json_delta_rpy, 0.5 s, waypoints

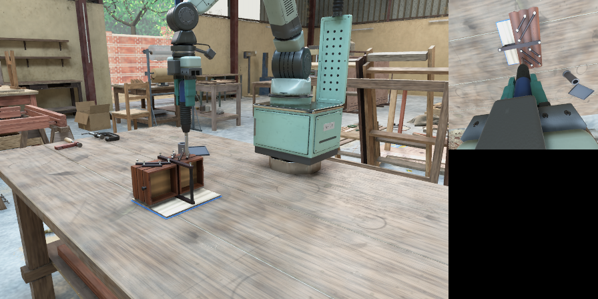R 448 -81 282, 0 0 -100, 2 -100 0, 31. Camera 1030 668 389, -68 -69 -26, -71 70 -1

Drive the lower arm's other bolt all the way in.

{"arm": {"position": {"x": -0.5, "y": 0.1, "z": -2.6}, "rotation": {"roll": 0.1, "pitch": 0.0, "yaw": 0.0}, "grip": 0.00}}
